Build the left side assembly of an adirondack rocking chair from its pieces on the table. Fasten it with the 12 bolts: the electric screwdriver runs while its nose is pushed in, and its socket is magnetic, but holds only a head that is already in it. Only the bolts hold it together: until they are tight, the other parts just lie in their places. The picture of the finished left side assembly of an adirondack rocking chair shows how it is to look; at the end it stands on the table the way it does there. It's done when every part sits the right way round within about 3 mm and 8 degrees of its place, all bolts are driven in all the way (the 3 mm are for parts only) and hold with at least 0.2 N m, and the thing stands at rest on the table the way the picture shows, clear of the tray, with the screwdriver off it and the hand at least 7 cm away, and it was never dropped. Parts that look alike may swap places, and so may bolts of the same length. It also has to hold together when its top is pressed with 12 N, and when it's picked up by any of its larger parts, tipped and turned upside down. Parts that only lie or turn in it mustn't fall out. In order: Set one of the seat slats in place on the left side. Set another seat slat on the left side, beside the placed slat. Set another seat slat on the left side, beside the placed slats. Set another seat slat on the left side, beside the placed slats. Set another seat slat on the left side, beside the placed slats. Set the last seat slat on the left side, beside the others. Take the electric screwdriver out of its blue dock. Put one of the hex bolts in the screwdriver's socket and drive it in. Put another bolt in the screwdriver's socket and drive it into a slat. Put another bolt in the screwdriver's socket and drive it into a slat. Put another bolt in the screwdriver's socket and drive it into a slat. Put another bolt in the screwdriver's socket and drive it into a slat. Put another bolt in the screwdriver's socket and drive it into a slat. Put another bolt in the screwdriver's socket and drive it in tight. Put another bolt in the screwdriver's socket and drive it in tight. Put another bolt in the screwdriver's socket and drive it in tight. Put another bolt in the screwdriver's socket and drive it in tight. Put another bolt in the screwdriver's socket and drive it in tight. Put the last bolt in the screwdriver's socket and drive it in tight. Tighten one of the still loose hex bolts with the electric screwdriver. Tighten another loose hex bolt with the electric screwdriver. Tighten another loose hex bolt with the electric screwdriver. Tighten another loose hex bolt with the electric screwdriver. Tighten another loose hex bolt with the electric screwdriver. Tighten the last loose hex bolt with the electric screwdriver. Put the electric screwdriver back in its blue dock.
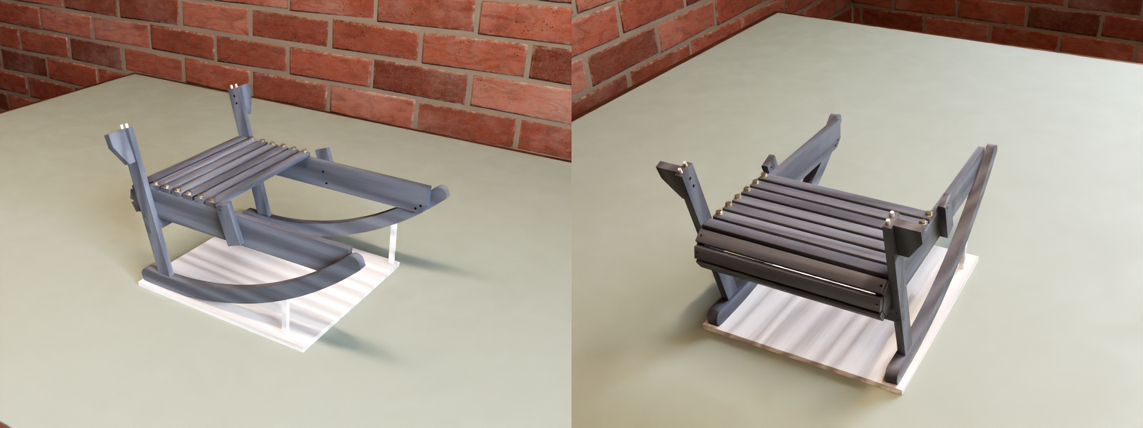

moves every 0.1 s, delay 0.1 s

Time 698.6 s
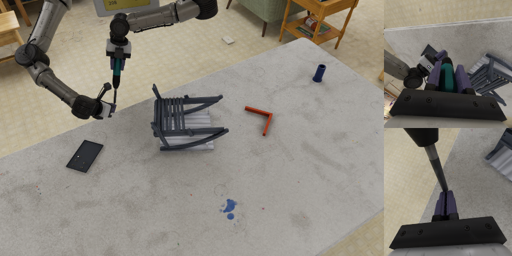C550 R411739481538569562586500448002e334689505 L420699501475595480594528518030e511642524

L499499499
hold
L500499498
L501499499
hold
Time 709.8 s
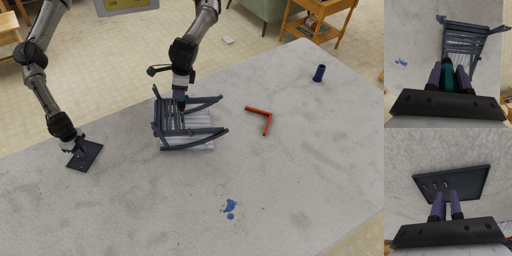C550 R380758434513599496529500596013e335686503 L486687447482598501501499600030e515642526

hold
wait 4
R500500500500500500503
hold
hold
hold
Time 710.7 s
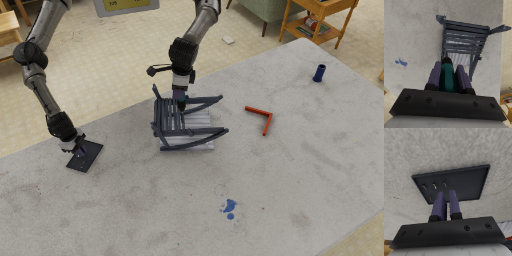C550 R380758434513599496529500596011e335686503 L486687447482598501502499600030e515642526

R500500499500500500497
hold
hold
hold
hold
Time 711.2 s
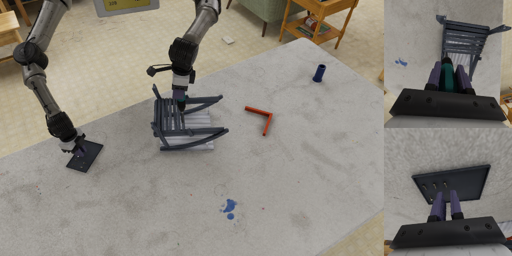C550 R380758434513599496529500596010e335686503 L486687447482598501502499600030e515642526

hold
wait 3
R500500500500500500503
hold
hold
R500500500500500500497
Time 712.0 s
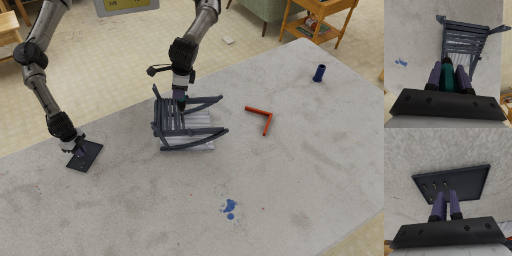C550 R380758434513599496529500596013e335686503 L486687447482598501502499600030e515642526

hold
hold
R501499500500500500497
hold
R500500499
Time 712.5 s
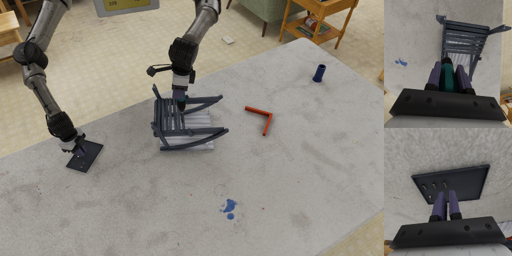C550 R380758434513599496529500596009e335686503 L486687447482598501502499600030e515642526

hold
hold
hold
hold
hold
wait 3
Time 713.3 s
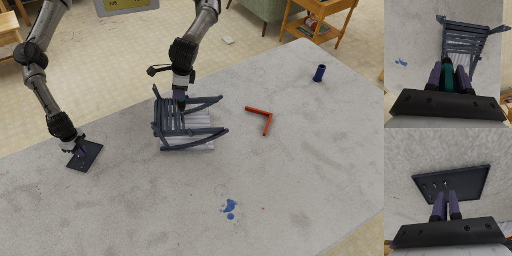C550 R380758434513599496529500596009e335686503 L486687447482598501502499600030e515642526

hold
hold
hold
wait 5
R500502500 L501501498
R501505499500498499500 L501503497
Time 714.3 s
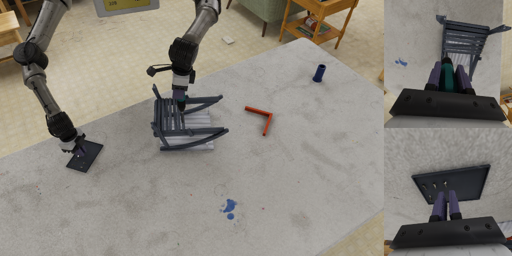C550 R380759434513599496529500596009e335686503 L486688447482598501502499600030e514642526

R502508499500497499500 L501506496
R502510500500497500500 L502507496
R501510500499497500500 L502506497
R500508500499498500500 L501503498
R500506499500499500500 L500502499
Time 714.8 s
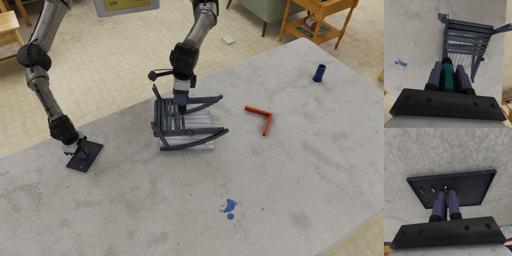C550 R381763434514599496524501597009e337688503 L486691445482598501502499600030e513644525

R500504499e504498498 L500501499
R500503499 L500501500
R500502499
hold
hold
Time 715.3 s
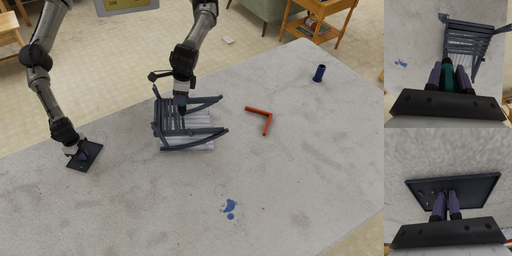C550 R381765434514599496524500597009e339688503 L486692445483598501502499600030e512645525

hold
hold
hold
hold
hold
hold
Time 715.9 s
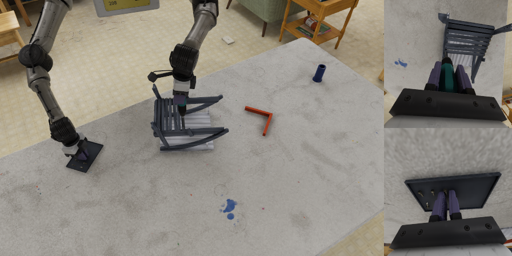C550 R381765434514599496524500597009e339688503 L486692445482598501502499600030e512645525

hold
hold
hold
hold
R500501501500500500497
L500499500
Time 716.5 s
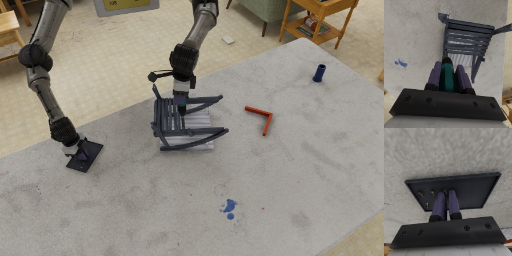C550 R381765434514599496524500597009e339688503 L486692445482598501502499600030e512645525

R500501500 L500498500
L500497499
L501496499
R500501499500500500497 L501498498
L500500498
L499501499
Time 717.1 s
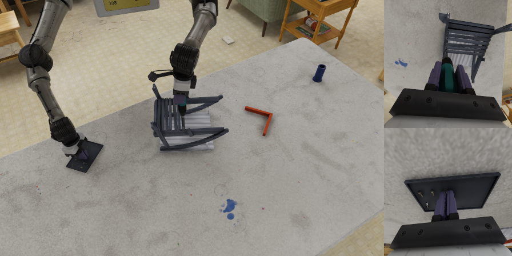C550 R381765434514599497524500597002e339688503 L486691444482598501501499600030e511645524

R500501500500500500507 L500501500
L501501500
L501501500
hold
hold
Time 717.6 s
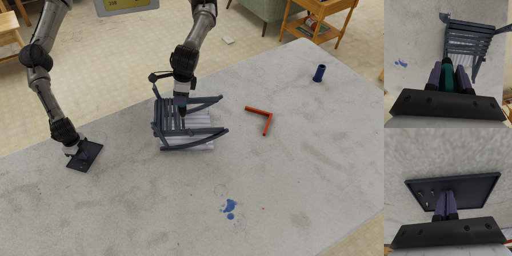C550 R381765434514599497524500597002e339688503 L486692444482598501502499600030e511645524

L500499500
hold
hold
hold
hold
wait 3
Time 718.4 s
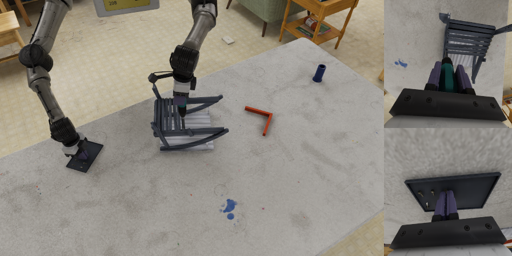C550 R381765434514599497524500597002e339688503 L486692444482598501502499600030e511645524

hold
hold
hold
hold
hold
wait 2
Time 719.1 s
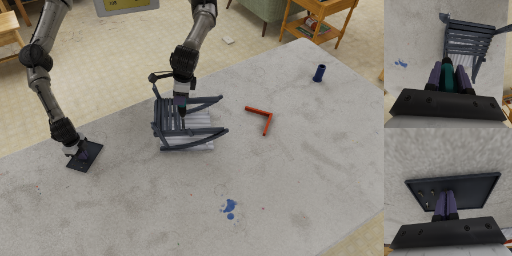C550 R381765434514599497524500597002e339688503 L486692444482598501502499600030e511645524

hold
L500499500
L499499500
L498499500
L498499500
hold
L499500499
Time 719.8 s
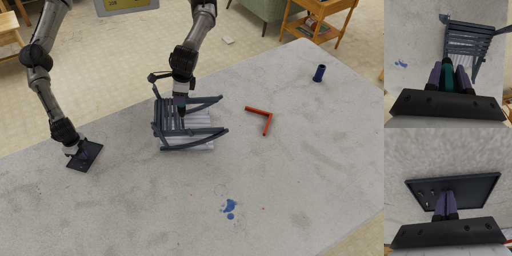C550 R381765434514599497524500597002e339688503 L486692444482598501502499600030e511645524

hold
L499502500
L500502500
L501502500
hold
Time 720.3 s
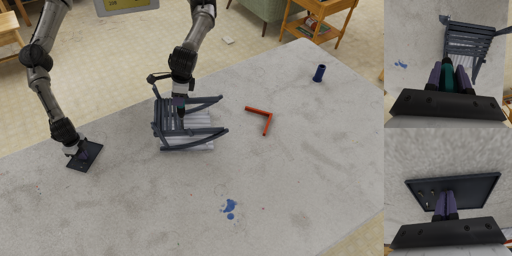C550 R381765434514599497524500597002e339688503 L485693444482598501502499600030e510646524

L501500501
hold
L500499500
hold
hold
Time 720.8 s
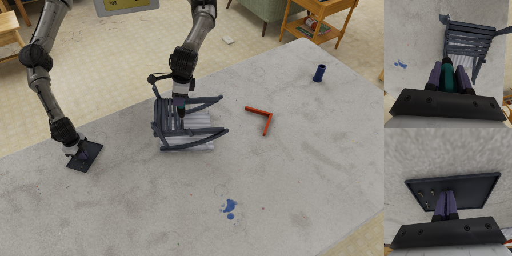C550 R381765434514599497524500597002e339688503 L485694444482598501501499600030e511646524

hold
hold
hold
hold
hold
hold
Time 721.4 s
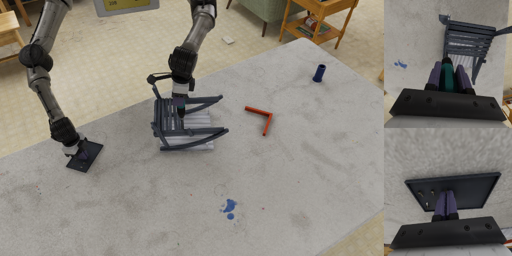C550 R381765434514599497524500597002e339688503 L485694444482598501502499600030e511646524

hold
hold
hold
hold
hold
hold
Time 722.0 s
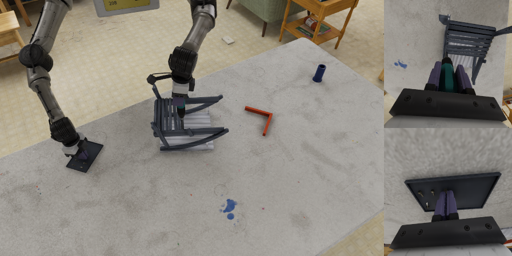C550 R381765434514599497524500597002e339688503 L485694444482598501502499600030e511646524

L500501500
L500503500
L500505500
L500506501
L500505501
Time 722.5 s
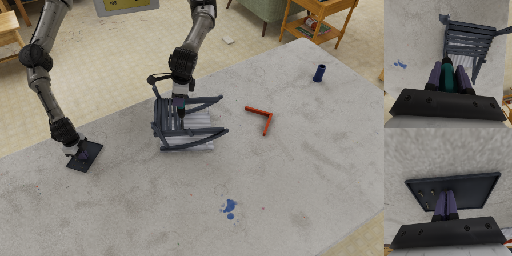C550 R381765434514599497524500597002e339688503 L485694444482598501501499600030e511646524

hold
hold
hold
hold
hold
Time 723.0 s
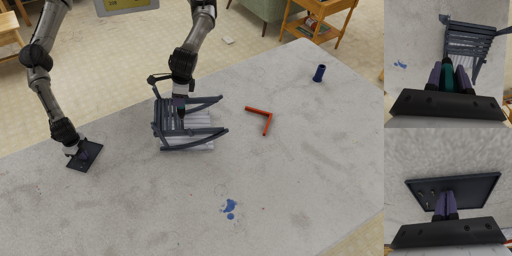C550 R381765433514599497524500597002e339688503 L485694444482598501501499600030e511646524

hold
hold
hold
L500504501
hold
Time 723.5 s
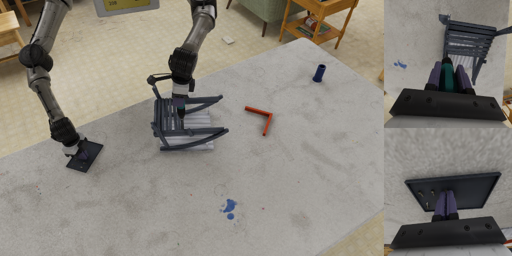C550 R381765433514599497524500597002e339688503 L485694444482598501501499600030e511646524

hold
L500502500
L500500500
L500500501
L500501501
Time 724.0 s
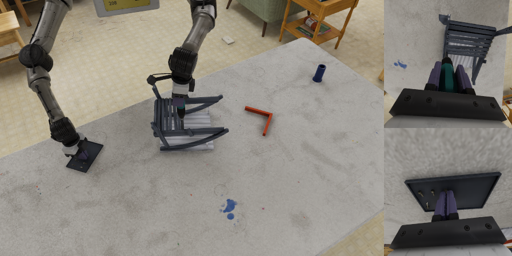C550 R381765433514599497524500597002e339688503 L485694444482598501501499600030e511646524

hold
hold
hold
hold
hold
hold
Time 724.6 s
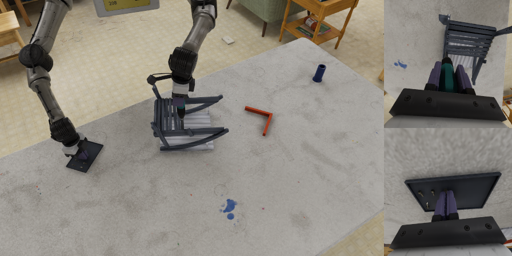C550 R381765433514599497524500597002e339688503 L485694444482598501501499600030e511646524

hold
hold
hold
hold
hold
hold
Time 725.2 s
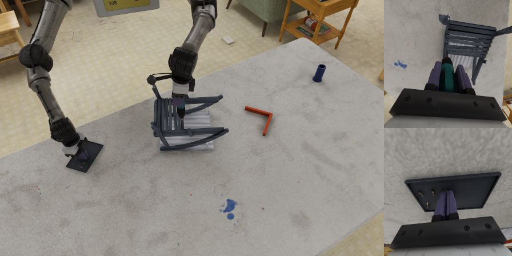C550 R381765433514599497524500597002e339688503 L485694444482598501502499600030e511646524

R500499500 L500502500
R500496501 L500503500
R500490502500501500500 L501504500
R500485504501502500500 L501505500
R501481511504506501500 L500505500
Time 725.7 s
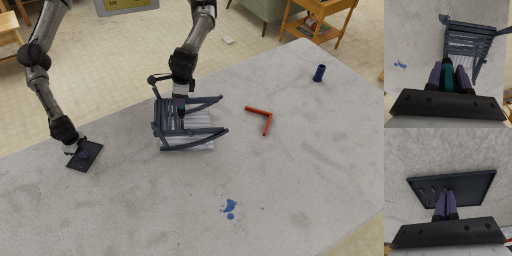C550 R381761434514599497525500597002e336686503 L485695444482598501501499600030e511647524

R503480521507511503500
R505482531510516504500
R507486537512520505500
R509489542515523506500
R510491547517526507500 L500504501
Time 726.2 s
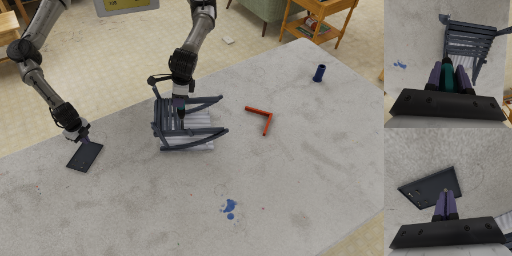C550 R383753448508599509551488585002e329683504 L485695444482598501501499600030e511647524

R511491545518528507500e495499502
R513491540518528507500
R515491535518528507500
R517492531518528507500
R518492526518528507500
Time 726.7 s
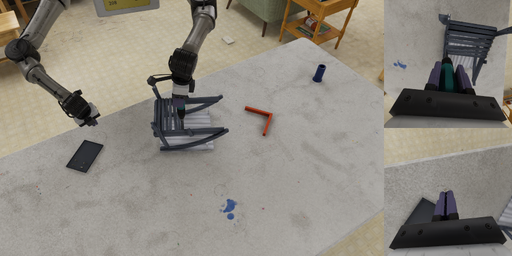C550 R391747472509592539590476536002e327684505 L485695444482598501501499600030e511647524

R520491522517528507500
R520491517516527507500
R519491512516526507500e507502498
R520491509516526507500
R521491506516526506500
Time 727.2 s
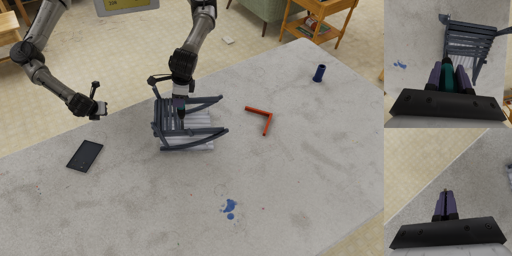C550 R402742480523578558597486480002e331687505 L485695444482598501501499600030e511647524

R520492504514523505500 L500504501
R518493502511519505500
R513495500508513503500
R507498500505508502500
R503499500503504501500
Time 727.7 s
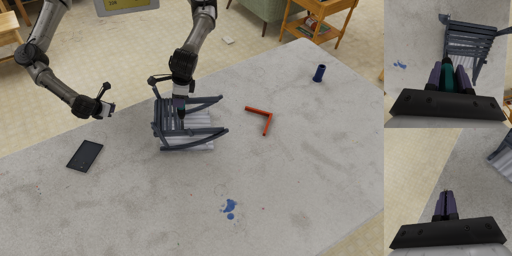C550 R411739481537569562586500449002e334689505 L485695444482598501501499600030e511647524

hold
hold
hold
L500500500
L500498500
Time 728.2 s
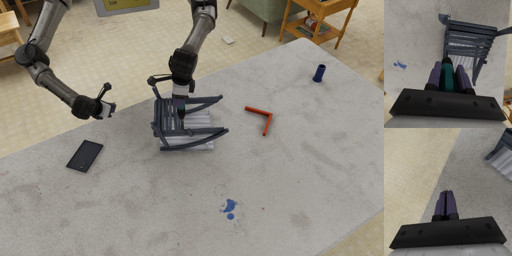C550 R411739481537568563586501448002e334689505 L485695444482598501501499600030e511647524

hold
L500500501
hold
hold
hold
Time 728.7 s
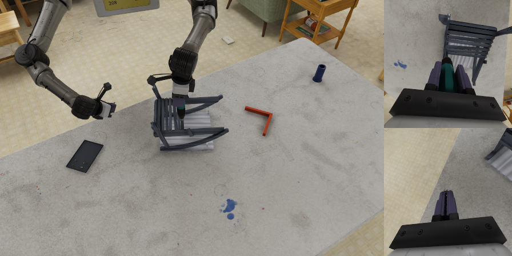C550 R411739481537568563586501449002e334689505 L485695444482598501501500600030e511646524

hold
hold
hold
hold
hold
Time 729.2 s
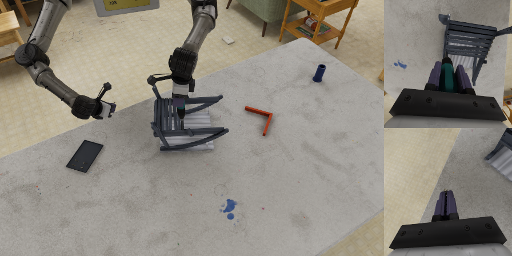C550 R411739481537568563586501449002e334689505 L485695444482598501501500600030e511646524

hold
hold
hold
hold
hold
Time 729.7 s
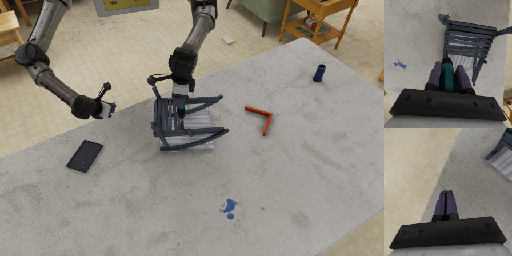C550 R411739481537568563586501449002e334689505 L485695444482598501501500600030e511646524

hold
hold
hold
hold
hold
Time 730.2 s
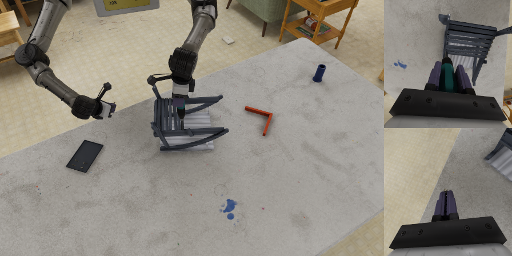C550 R411739481537568563586501449002e334689505 L485695444482598501501500600030e511646524

hold
hold
hold
hold
hold
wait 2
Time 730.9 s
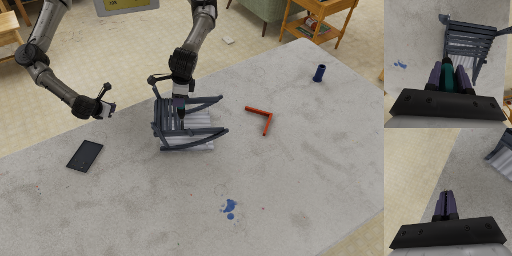C550 R411739481537568563586501449002e334689505 L485695444482598501501500600030e511646524

hold
hold
hold
hold
hold
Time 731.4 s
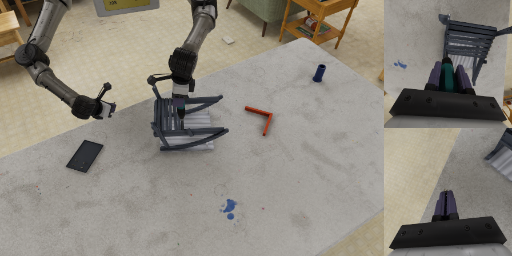C550 R411739481537568563586501449002e334689505 L485695444482598501501500600030e511646524

hold
hold
hold
hold
hold
